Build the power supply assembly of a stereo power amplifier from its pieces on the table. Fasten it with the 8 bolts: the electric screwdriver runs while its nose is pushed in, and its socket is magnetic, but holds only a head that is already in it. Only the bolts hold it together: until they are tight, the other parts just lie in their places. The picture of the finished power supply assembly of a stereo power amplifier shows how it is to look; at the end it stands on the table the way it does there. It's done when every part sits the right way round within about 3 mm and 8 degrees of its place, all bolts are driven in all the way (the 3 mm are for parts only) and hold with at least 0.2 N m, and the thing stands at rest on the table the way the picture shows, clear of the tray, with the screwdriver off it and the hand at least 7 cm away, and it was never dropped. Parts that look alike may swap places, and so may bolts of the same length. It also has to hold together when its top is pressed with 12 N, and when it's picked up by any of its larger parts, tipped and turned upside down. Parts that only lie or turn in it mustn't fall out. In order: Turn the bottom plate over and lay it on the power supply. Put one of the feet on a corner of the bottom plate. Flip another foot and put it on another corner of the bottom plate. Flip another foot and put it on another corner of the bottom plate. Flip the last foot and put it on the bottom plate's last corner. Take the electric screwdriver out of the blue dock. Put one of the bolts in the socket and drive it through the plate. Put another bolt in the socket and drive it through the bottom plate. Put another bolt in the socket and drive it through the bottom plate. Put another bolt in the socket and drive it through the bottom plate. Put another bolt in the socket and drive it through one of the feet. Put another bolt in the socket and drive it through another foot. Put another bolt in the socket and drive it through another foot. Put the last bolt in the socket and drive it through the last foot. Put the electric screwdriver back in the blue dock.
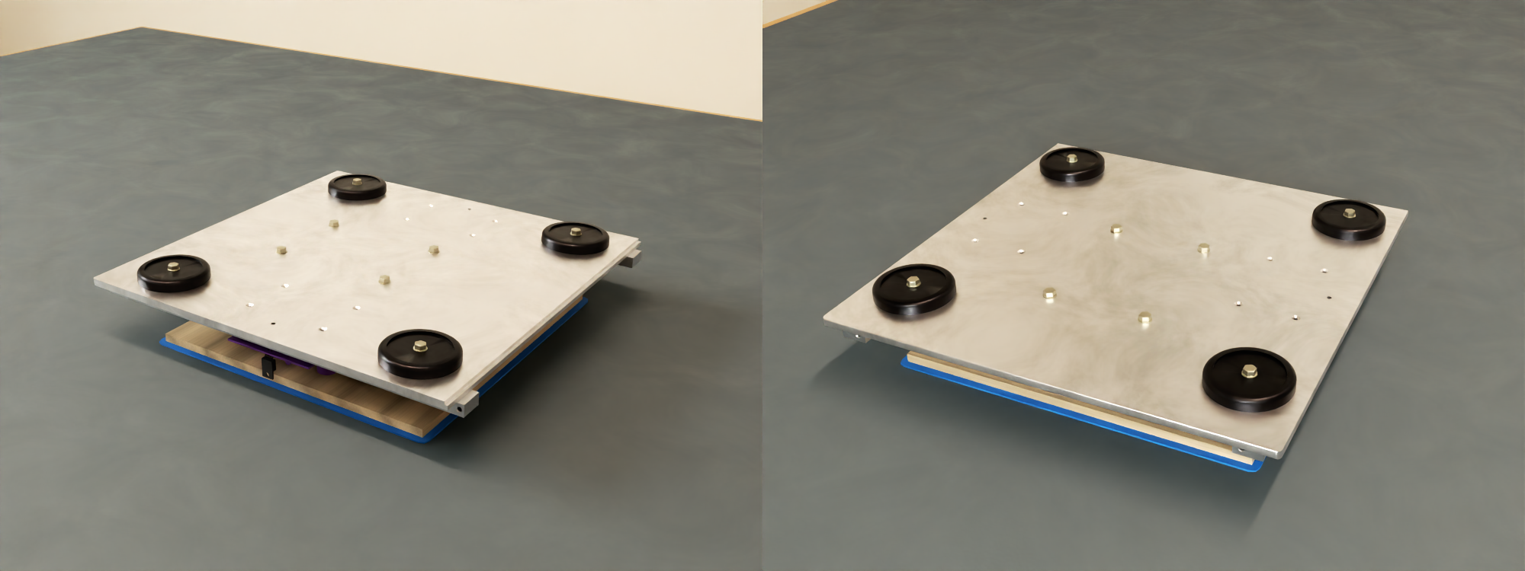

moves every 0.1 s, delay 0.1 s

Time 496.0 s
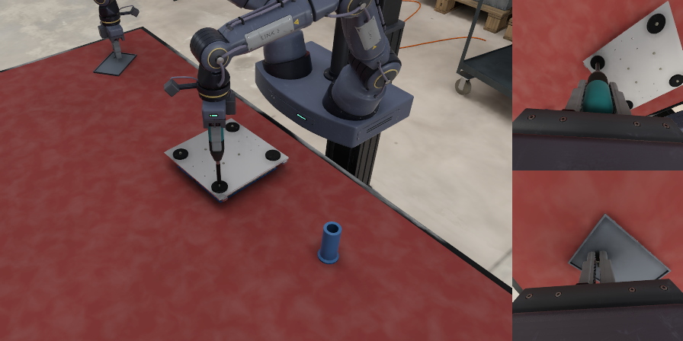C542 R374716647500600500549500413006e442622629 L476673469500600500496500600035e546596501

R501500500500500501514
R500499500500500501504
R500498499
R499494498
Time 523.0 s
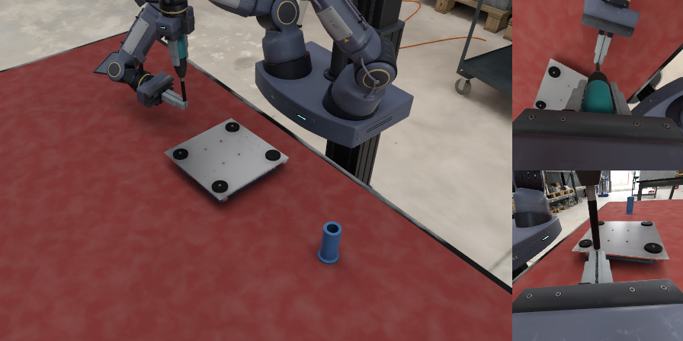C542 R448694539584516448448500415002e444626596 L448659539501600500540500592035e526598528

L502499500500517501500
L501499500500527500500
L501500500500535499500
L501500500500537500500
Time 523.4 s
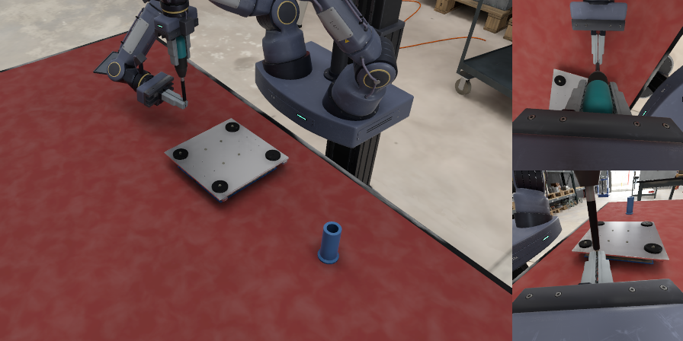C542 R448694539584516448448500415002e444626596 L448659539500600500563500578035e526598526

L501499500500537500500
L501498499501536500500
L501499499501514500500
L502499500500481500500
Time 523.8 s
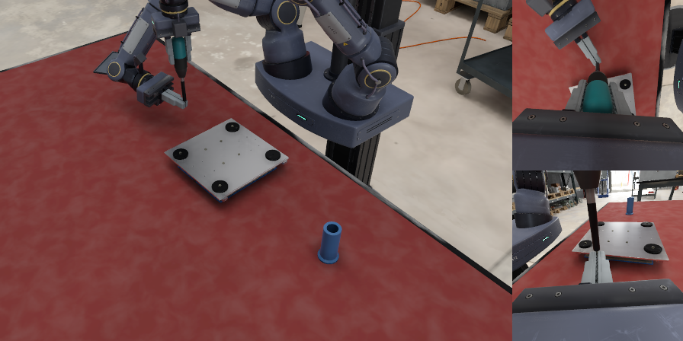C542 R448694539584516448448500415001e444626596 L448660539500600500595500532035e525599523

L502499500500461500500
L502498500500455500500
L502498500500454500500
L502499500500454500500
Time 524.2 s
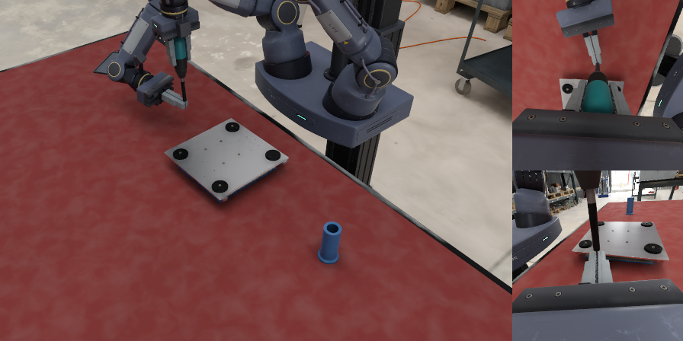C542 R448694539584516448448500415002e444626596 L448660539500600500571499571035e526598525

L502499500499454500500
L501499500499454500500
L502499501500467500500
L502500500500485500500
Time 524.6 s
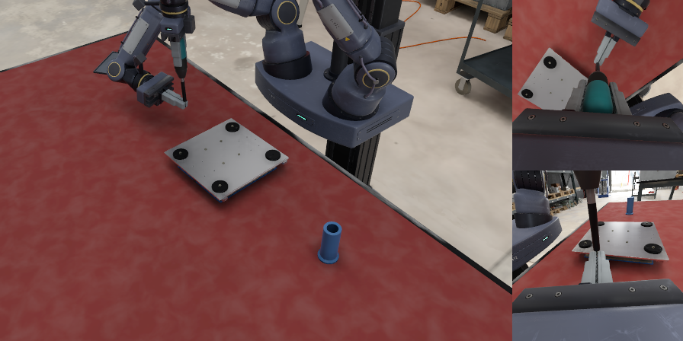C542 R448694539584516448448500415002e444626596 L448660539500600500509500600035e526597529

L502500500
hold
hold
hold
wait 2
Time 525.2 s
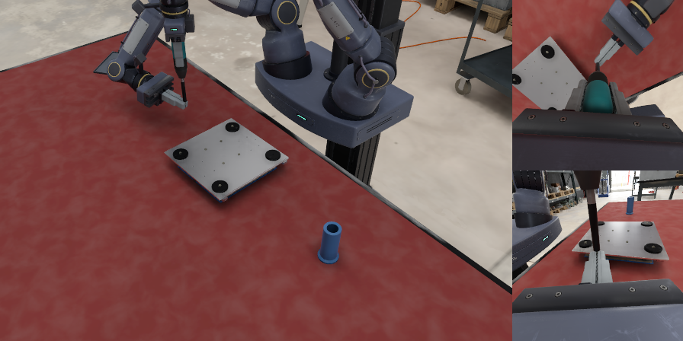C542 R448694539584516448448500415001e444626596 L448660539500600500496500600035e526597530

hold
hold
hold
hold
hold
hold
hold
hold
hold
hold
hold
hold
L502499500
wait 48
R501499500500500500514
R501499500500500501511
hold
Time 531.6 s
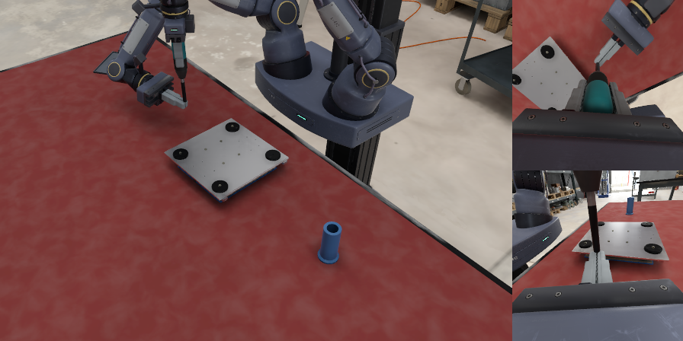C542 R448694539584516448448500415001e444626596 L448660539500600500496500600035e526597530

R501499500500500500500
hold
hold
R499499502 L502496500
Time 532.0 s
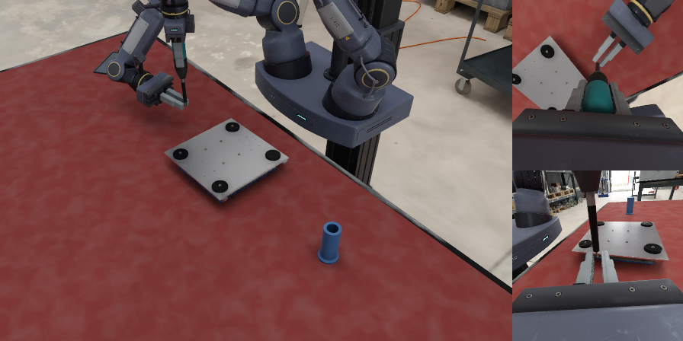C542 R448694539584516448448500415012e444626596 L448660539501600500496500600035e526597530

R493500506 L502492500
R488500509502500503500 L505489498
R487501509504500507500 L513489494
R487500511507500511500 L521491488
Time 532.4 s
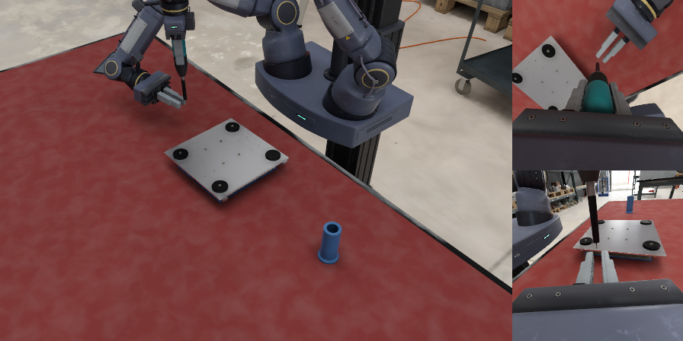C542 R445694541584518449448500415012e444626597 L449658539500600500496500600035e527596530

R482500518509500514500 L527493482
R475500524510500516500 L531495479
R470500527510500517500 L534496478
R468498530510500516500 L534497478
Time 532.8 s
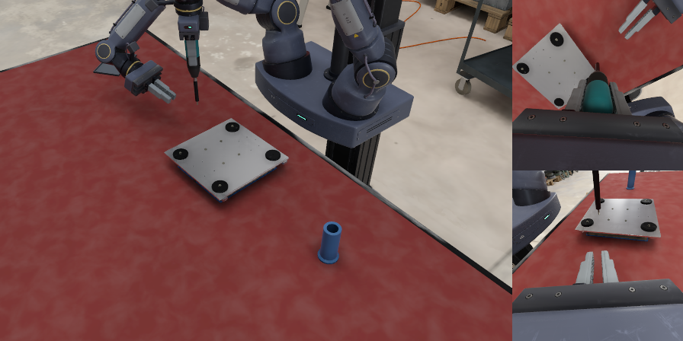C542 R436695549578540452448500415012e446620599 L460656532500600500496500600035e538590525

R466497533510500516500 L533498479
R465496536510500517500 L533499478
R466495536510500516500 L534500479
R466495536510500516500 L535501478
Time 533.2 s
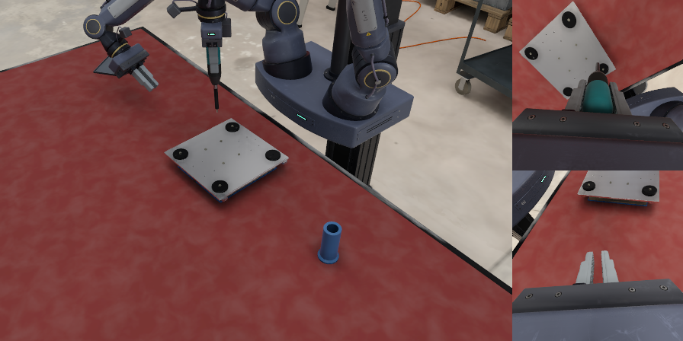C542 R421694563565565460448500415012e448615603 L474656522500600500496500600035e552585520

R464495538510500517500e503495503 L536503477
R465495538510500516500 L534505478
R465495538510500516500 L532507478
R466495537510501517500 L530508480
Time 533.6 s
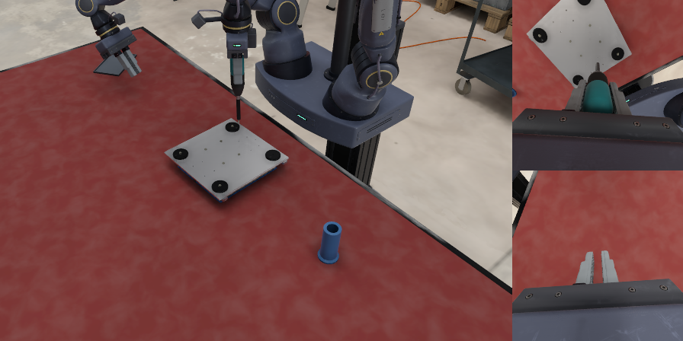C542 R405692579547583471447500415012e450613605 L489658513500600500496500600035e566583517

R469496535511501517500 L531508481
R473496530510500516500 L531509482
R477495526510500516500 L529513483
R482496520510500516500 L524515486
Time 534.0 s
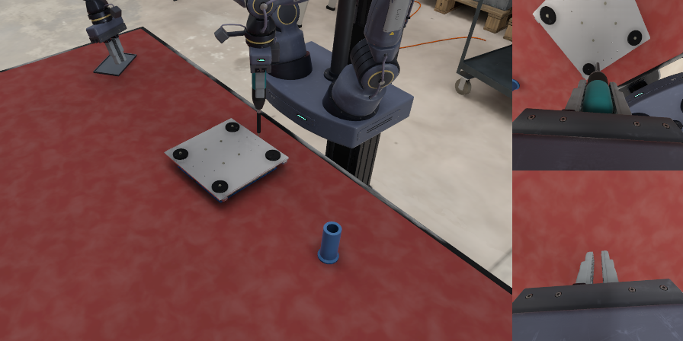C542 R391691595525596484447500415012e451610607 L502662504500600500496500600035e577582516

R486497513509500515500 L520515489
R491498507507500511500 L513512493
R496498505505500508500 L506509497
R499499503503500505500 L501506500
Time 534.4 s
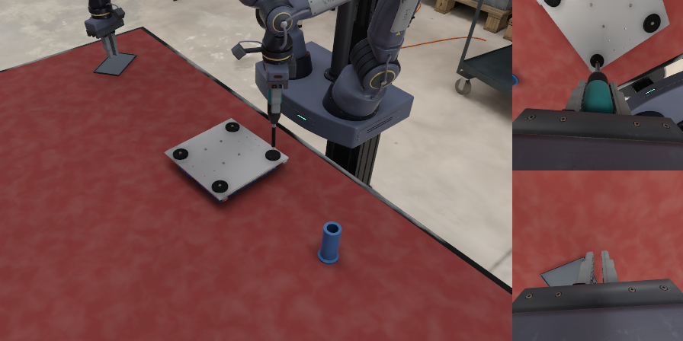C542 R384690601504600497447500415012e456605605 L510669499500600500496500600035e581582516

L500502501
hold
hold
hold
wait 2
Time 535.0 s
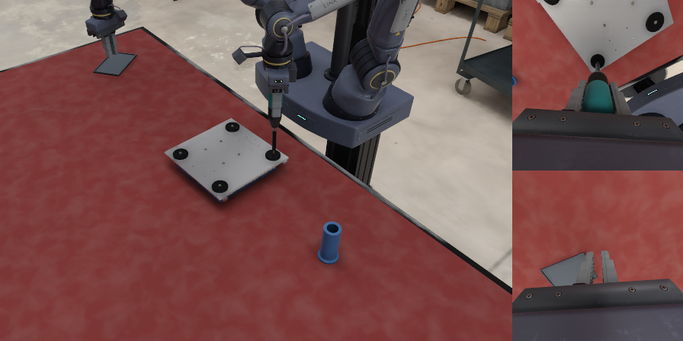C542 R384690601500600500447500415012e458604604 L510671499500600500496500600035e581582516

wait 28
L501500500
L500501500
L501502500
L501501500
L502500499
